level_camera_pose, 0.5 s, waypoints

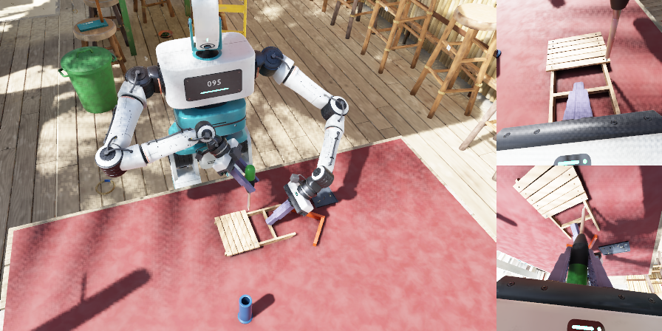R 30 998 872, 61 77 -18, 29 0 96, 35. L 98 1153 827, -68 69 -24, -32 1 95, 0. Base. Camera 1186, 1 72 69, 100 -1 0
R507749468561577482529500596035 L525788457432569476468501595000 B500500500

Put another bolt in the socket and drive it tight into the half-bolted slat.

R507752468561577482529500596000 L525791458433570477468500595000
